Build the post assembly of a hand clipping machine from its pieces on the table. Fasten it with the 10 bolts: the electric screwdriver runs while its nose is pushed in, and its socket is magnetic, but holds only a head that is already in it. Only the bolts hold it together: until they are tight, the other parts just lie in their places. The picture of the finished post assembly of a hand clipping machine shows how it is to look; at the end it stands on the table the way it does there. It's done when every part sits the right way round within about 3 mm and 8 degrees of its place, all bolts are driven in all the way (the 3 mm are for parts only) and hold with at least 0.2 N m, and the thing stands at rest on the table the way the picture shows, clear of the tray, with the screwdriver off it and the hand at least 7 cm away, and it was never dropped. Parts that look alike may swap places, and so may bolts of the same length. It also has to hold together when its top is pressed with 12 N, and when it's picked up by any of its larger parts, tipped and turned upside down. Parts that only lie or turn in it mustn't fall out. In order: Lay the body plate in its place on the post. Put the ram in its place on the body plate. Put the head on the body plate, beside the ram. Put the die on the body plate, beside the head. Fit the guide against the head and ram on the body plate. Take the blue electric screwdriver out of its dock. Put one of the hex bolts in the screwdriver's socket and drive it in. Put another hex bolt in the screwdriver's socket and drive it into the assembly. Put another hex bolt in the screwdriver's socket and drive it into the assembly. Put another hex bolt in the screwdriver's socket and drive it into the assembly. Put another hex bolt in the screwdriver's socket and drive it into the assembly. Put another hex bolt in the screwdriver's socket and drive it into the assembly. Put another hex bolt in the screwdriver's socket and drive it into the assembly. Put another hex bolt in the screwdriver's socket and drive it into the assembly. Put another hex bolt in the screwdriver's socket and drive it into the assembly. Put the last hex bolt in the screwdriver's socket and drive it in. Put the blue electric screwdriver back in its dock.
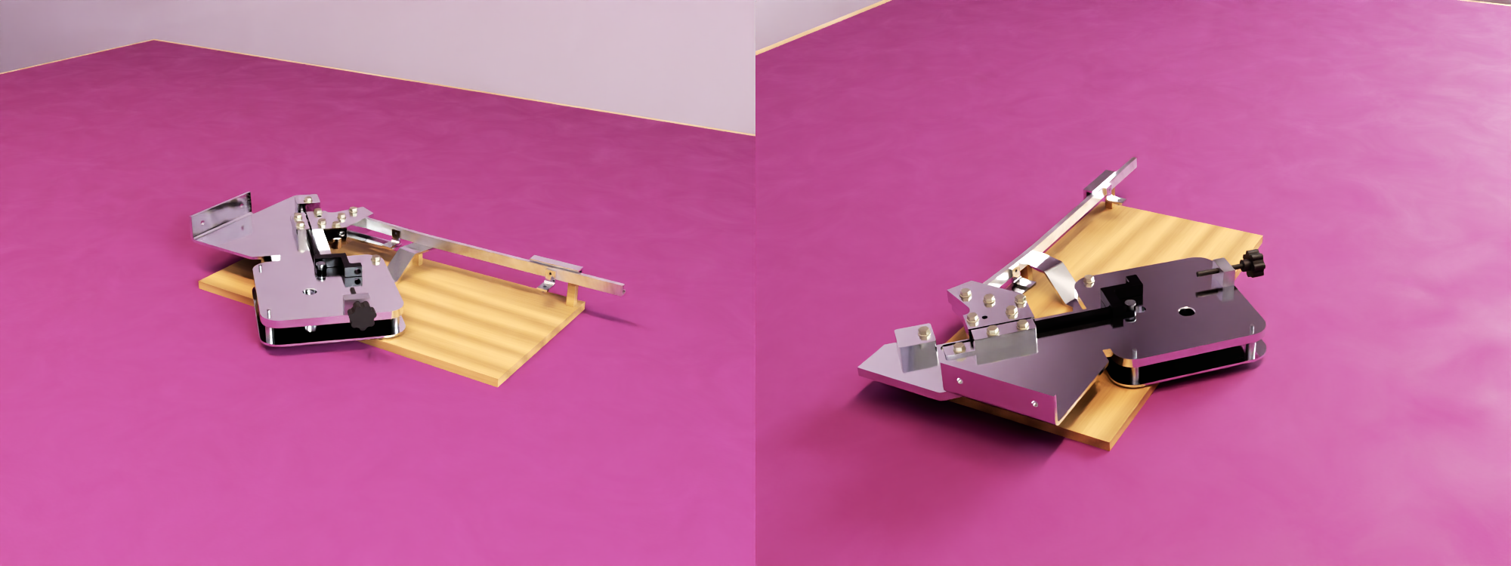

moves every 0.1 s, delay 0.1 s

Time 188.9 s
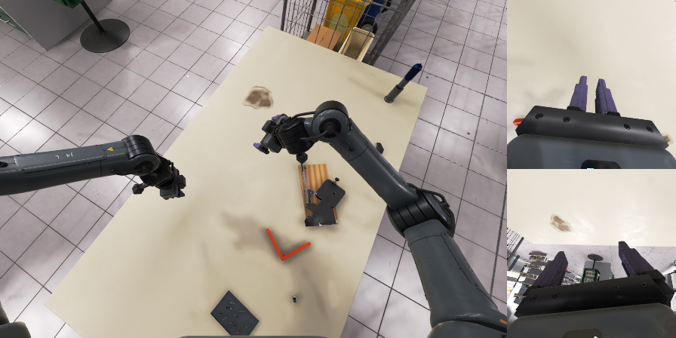C569 R510649337476582553445534423093e588615266 L428687299496600498482501598019e381571269 E500569

R518529480495487490500e522475506
R526533477493487489500e523474505
R535535475491489489500e523474503
R542534473490491489500e523473500
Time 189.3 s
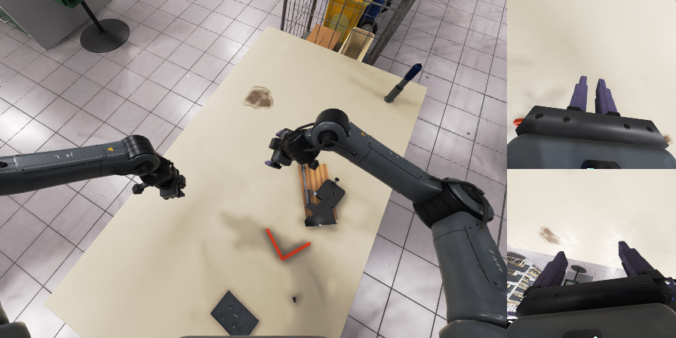C569 R520662328481589541467534412093e597605269 L428686299496600498482501598019e381571269 E500569

R549533471489492489500e523473498
R552531471488493490500e522474496
R554528470488496491500e521477495
R552522470488498493500e519479494
